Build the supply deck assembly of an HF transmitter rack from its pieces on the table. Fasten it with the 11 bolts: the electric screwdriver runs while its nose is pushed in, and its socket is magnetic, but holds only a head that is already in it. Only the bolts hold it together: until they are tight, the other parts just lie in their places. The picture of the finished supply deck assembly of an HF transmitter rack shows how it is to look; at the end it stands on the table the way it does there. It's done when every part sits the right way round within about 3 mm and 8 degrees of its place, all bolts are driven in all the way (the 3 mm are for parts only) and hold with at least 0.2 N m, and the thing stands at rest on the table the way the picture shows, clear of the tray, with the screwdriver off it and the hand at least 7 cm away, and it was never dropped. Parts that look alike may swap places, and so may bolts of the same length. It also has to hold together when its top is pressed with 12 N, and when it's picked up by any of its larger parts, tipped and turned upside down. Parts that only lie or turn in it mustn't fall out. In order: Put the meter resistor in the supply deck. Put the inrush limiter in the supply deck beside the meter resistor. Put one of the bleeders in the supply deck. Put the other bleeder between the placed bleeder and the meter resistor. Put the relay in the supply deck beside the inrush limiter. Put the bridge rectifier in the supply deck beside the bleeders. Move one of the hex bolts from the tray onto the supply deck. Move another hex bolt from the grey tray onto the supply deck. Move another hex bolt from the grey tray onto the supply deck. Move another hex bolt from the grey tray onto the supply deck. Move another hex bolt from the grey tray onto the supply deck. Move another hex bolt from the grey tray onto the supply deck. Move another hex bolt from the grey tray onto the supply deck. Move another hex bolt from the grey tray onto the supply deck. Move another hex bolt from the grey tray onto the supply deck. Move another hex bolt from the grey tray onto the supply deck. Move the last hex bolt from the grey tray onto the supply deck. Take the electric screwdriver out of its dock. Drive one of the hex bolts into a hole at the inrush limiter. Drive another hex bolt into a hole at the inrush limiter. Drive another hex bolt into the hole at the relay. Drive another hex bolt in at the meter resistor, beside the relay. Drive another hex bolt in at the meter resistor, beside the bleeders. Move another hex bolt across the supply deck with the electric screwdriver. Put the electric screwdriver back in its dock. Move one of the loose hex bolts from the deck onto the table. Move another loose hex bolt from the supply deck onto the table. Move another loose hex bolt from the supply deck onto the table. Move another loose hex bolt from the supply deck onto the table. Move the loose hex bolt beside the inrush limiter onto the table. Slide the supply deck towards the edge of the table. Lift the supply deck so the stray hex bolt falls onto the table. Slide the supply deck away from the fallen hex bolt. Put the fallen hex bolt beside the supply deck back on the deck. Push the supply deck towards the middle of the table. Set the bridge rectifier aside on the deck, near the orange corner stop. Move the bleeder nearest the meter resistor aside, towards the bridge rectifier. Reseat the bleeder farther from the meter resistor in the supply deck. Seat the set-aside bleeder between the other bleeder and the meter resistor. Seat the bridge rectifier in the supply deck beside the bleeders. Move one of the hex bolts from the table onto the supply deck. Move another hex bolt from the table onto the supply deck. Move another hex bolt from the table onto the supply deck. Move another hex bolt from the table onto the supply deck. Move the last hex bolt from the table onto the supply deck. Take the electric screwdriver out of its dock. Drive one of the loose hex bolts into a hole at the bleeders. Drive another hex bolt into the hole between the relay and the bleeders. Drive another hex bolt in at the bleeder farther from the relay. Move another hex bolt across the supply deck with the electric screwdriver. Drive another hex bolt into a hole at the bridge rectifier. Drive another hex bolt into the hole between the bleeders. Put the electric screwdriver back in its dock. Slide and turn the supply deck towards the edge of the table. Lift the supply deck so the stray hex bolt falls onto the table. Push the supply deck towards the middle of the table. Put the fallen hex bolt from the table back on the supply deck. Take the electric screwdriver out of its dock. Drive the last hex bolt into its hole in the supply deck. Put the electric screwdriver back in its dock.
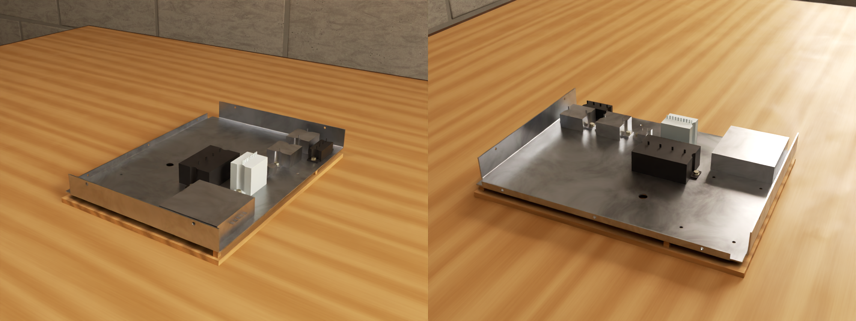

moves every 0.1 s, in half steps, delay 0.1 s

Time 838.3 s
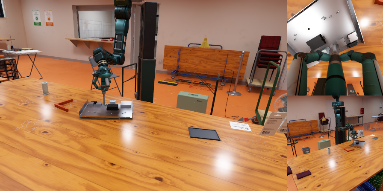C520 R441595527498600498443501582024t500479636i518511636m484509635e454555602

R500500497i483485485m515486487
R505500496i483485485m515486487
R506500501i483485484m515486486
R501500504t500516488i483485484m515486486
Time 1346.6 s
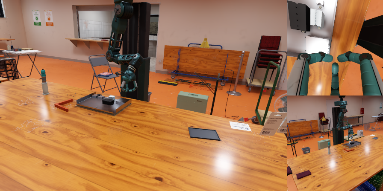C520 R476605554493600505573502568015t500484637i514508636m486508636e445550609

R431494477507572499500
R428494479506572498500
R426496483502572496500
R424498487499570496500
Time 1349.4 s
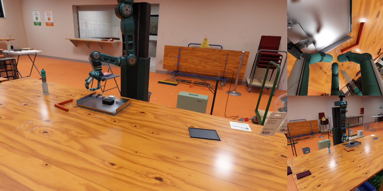C520 R406604555453585475417448481015t500484637i514508636m486508636e477554595

R473504512482566478500
R470506514484566477500
R469508516485566476500
R469508516487564472500
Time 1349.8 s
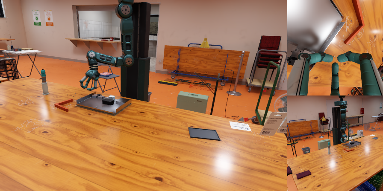C520 R400605558457589486412462530015t500484637i514508636m486508636e472555591

R468508518489564471500
R467512520490564469500
R464512519492562468500
R463510521494562468500
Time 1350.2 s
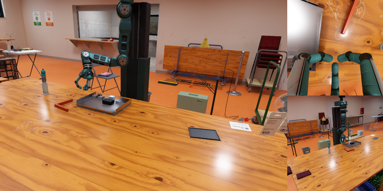C520 R394607562472596495431484570015t500484637i514508636m486508636e462555588

R467508520499556470500
R473508517498546473500
R482506513499534480500
R488502510500522487500
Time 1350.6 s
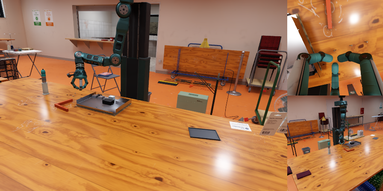C520 R388609566494600499462498593015t500484637i514508636m486508636e450554588

R494500505499512493500
hold
hold
hold
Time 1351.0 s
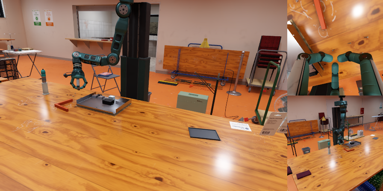C520 R386610567500600499473501596015t500484637i514508636m486508636e447553588

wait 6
R500506500
R501512502
R501520502
R501528502
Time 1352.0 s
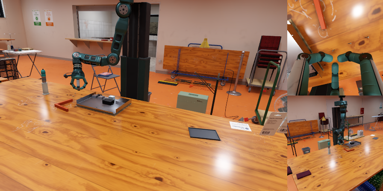C520 R386611567500600499473501596015t500484637i514508636m486508636e447553588

R500538497500502500500
R499546496
R499544496
R500538500
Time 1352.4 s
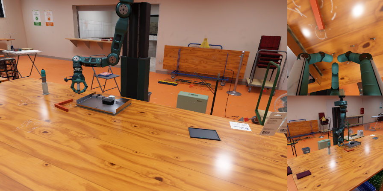C520 R386619567500600499473501596015t500484637i514508636m486508636e446553588

R501528502
R501522502
R501516502
R500510500
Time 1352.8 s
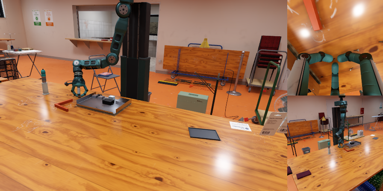C520 R386625567500600499473501596015t500484637i514508636m486508636e445553588

R500506500
Rt500502500i499499500m501499500
Rt500505500i496498500m504498500
hold
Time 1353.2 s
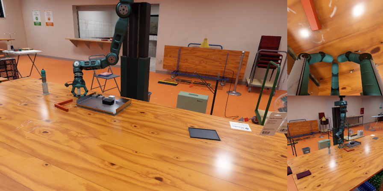C520 R386627567500600499473501596013t500486636i513507636m487508636e445553588

R500502500500498500500t500504500i496498500m504498500
R500502500500496500500t500504500i496498500m504498500
Rt500504500i496498500m504498500
R500502500502498499500t500504501i496498501m504498501
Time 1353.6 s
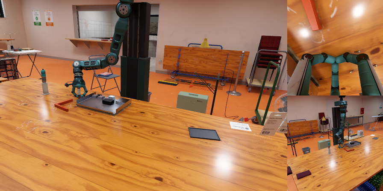C520 R386627567500600499472501596002t500491636i508505636m492505636e445553588

R501504502502498499500t500499500i496498500m499500500
Rt500501498i498499497m502499497
Rt500503497i496498496m504498496
Rt500504498i496498497m505497497
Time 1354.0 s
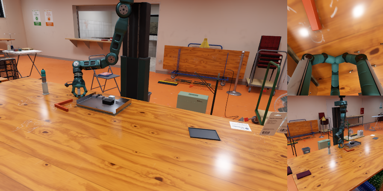C520 R386627567500600500471500596000t500492636i507504636m492505636e444552588

hold
hold
hold
R502502499
R502500499
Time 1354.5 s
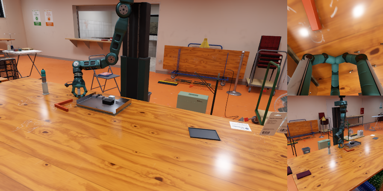C520 R386627567500600500471500596000t500492636i507504636m492505636e444552588

R501494502
R501486502
R501474502
R500464500
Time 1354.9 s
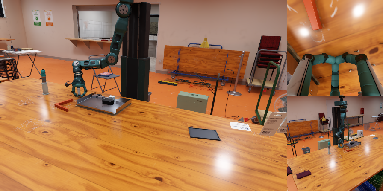C520 R386625567500600500471500596000t500493636i507504636m492505636e445553588

R498454501
R499448498
R500452500500502500500
R501462502
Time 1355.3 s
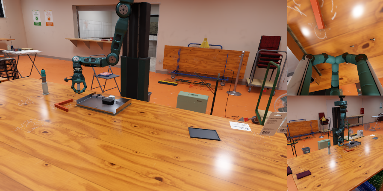C520 R386616567500600500471500596000t500493636i507504636m492505636e446553588

R501474502
R500482500
hold
R500498500
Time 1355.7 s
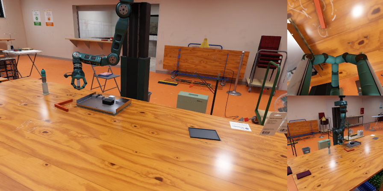C520 R386610567500600500472500596000t500493636i507504636m492505636e447553588

hold
hold
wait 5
R505498496
R512498490
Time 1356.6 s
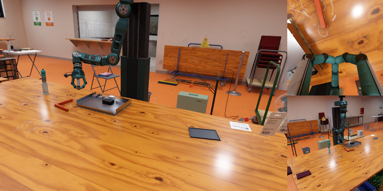C520 R386610567500600500472500596000t500493636i507504636m492505636e447553588

R523498481500502500500
R537500472
R553502461500504500500
R570502452500506500500
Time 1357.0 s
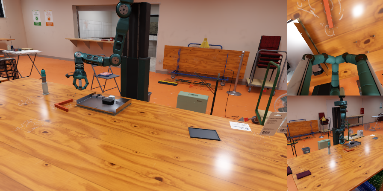C520 R392609563500600500473500596000t500493636i507504636m492505636e451554588

R577502446500506500500
R580502444498506501500
R584500441497506500500
R585498440499506498500
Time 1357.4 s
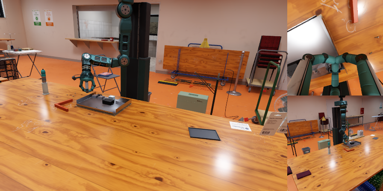C520 R408610551499600500477500597000t500493636i507504636m492505636e465555589

R587496438499506498500
R587498438
R585500440497504500500
R582500442497506500500
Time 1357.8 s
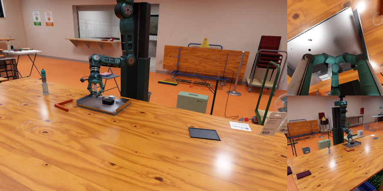C520 R426609538500600500481500598000t500493636i507504636m492505636e474554595

R579500445499508498500
R580502444499506498500
R578506440499506498500
R575512443
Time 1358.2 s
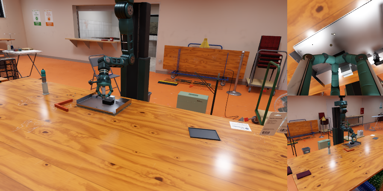C520 R443609526500600500485500599000t500493636i507504636m492505636e473554601

R568514451497504500500
R553514464498504501500
R535512473
R518512485
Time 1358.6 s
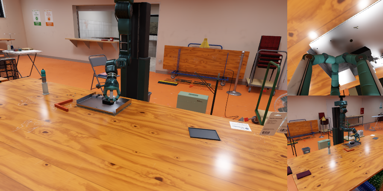C520 R456612517499600500488500599000t500493636i507504636m492505636e468554599

R506510495
R502506499499500498500
hold
hold
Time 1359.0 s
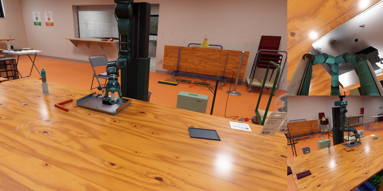C520 R458614515499600499489500599000t500493636i507504636m492505636e467555598

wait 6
R500504500
R500510500
R500516500
R503524500
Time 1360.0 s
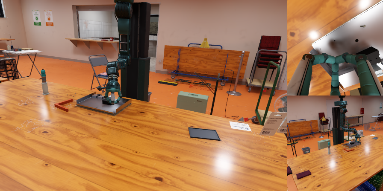C520 R458615515500600499489501599000t500493636i507504636m492505636e467555598

R503528500
R503530500
R502524499
R502516499
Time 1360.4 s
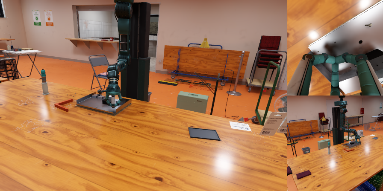C520 R458621515500600500489500599000t500493636i507504636m492505636e467555598

R500510500
hold
R498502501t500501500i498499499m502499499
Rt500499500i501500500m500500501
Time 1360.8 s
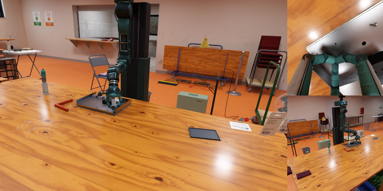C520 R458623515500600499489501599000t500493636i507504636m492505636e467555597

Rt500496500i503502500m497501500
Rt500496500i503502500m497502500
R501502502t500496500i503502500m496502500
Rt500494500i505503500m494503500
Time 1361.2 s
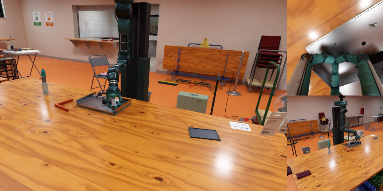C520 R458623515500600499489501599004t500490636i509505636m491505636e467555597

Ri505503501m494503501
Rt500495501i505503501m495503501
hold
Rm497502501
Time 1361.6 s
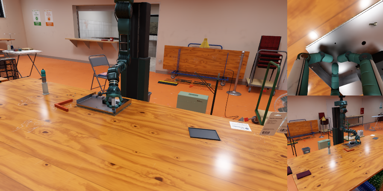C520 R458623516500600499489501599016t500484636i513508636m486508636e467555598

Rm498501501
Rt500501500i499500500m501500500
Rt500503499i496498498m504498498
Rt500505497i494496496m507496496
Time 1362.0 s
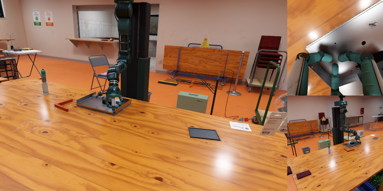C520 R458623516500600499489501599019t500483636i515509636m484509636e467555598

Rt500505497i494497496
Rt500499501i502501502m499501502
hold
hold
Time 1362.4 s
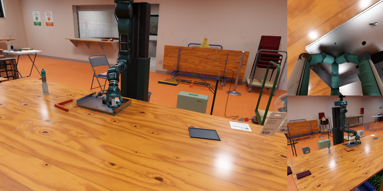C520 R458623516500600499489501599007t500487634i510506633m490506634e467555598

Rt500498501
R500498500
R498492501i501501501
R497480500
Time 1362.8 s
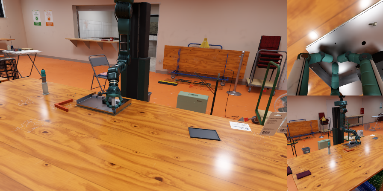C520 R458623516500600499489501599014t500484636i513508636m487508636e467555598

R497470497
R498458501
R497448505
R487448516
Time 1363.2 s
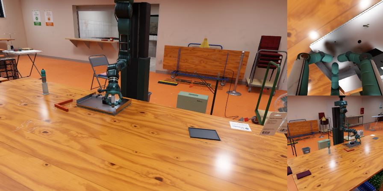C520 R458617515500600499489501599015t500484636i514508637m487508636e467555598

R472458526
R452472540
R436484548
R426494559
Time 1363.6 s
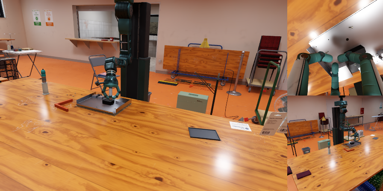C520 R452608521500600499489501599015t500484636i514508637m487508636e470554602

R420500566
R418504568
R419504565
R421506568
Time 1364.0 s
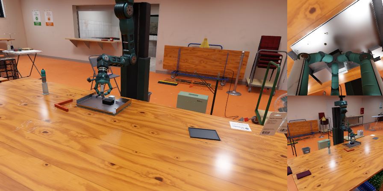C520 R436607534500600499489501599015t500484636i514508637m487508636e477553602

R424506571
R424508574
R424508574
R421504571
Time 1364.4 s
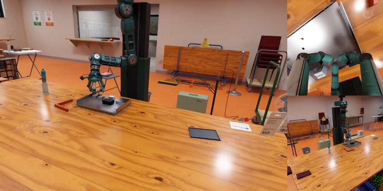C520 R420608549500600498489502599015t500484636i514508637m487508636e478554595

R420500569
R420500569
R421502568
R423504570
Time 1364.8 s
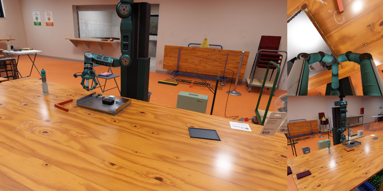C520 R404609564500600498488502599015t500484636i514508637m487508636e467555589

R423504570
R432502562
R443500547
R462500532
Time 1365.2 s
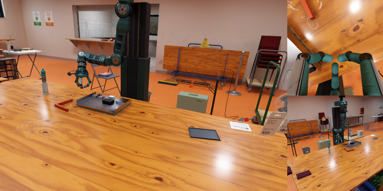C520 R388610578500600499488501599015t500484636i514508637m487508636e452554590

R475500520
R488500510
hold
hold
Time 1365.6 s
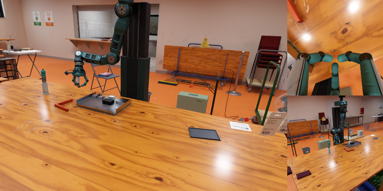C520 R382610583500600499488501599015t500484636i514508637m487508636e445553592

R500500500
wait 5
R500502500
R500508500
R503516500500498500500
R503528500500496500500
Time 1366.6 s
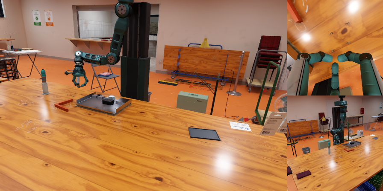C520 R382610583500600499489501599015t500484636i514508637m487508636e445553592

R503536500500496500500
R503544500500496500500
R500546500500496500500
R500540500501496502500
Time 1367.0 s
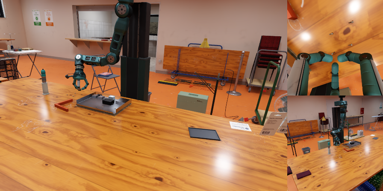C520 R383618583500600499486501599015t500484636i514508637m487508636e445552592

R500532500
R502524499
R500518497500500500500
R502512499
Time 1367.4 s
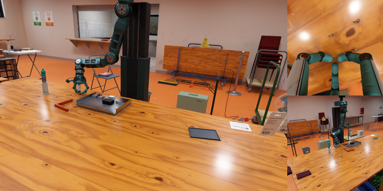C520 R383625583500600500484500599015t500484636i514508637m487508636e443552592

R500508500
hold
Rt500504500i496498500m504498500
R500504500500498500500t500505500
